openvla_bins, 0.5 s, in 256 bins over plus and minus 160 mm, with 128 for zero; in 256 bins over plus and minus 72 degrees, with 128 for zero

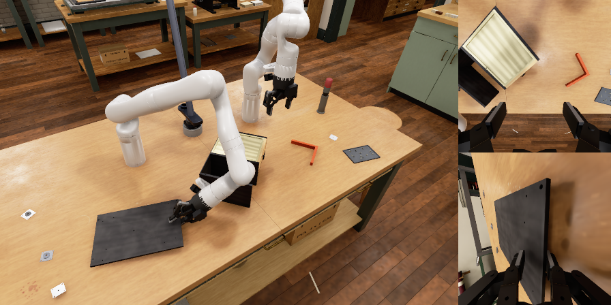R -187 246 1064, -76 57 30, 61 49 62, 33. L 192 -169 1119, -2 75 66, 84 -35 42, 85. Camera 932, 2 -75 -66

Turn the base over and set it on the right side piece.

128 128 128 128 128 128 0 128 128 128 128 128 128 255
